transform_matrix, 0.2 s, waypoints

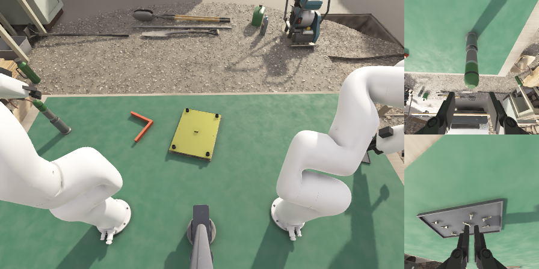R 321 -729 48, 17 33 -93, -88 47 0, 8. L 456 654 252, 47 2 -88, -6 100 0, 55. Camera -90 -1 795, 55 -1 -84, -2 -100 0
right matrix: -0.439 -0.881 0.174 0.321 -0.817 0.472 0.331 -0.729 -0.374 0.003 -0.927 0.048; gripper: 0.008
left matrix: -0.881 -0.055 0.469 0.456 -0.050 0.998 0.025 0.654 -0.470 -0.002 -0.883 0.252; gripper: 0.055

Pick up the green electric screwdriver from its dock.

right matrix: -0.454 -0.873 0.180 0.321 -0.809 0.488 0.328 -0.729 -0.374 0.003 -0.927 0.043; gripper: 0.009
left matrix: -0.881 -0.056 0.469 0.456 -0.050 0.998 0.025 0.654 -0.470 -0.002 -0.883 0.252
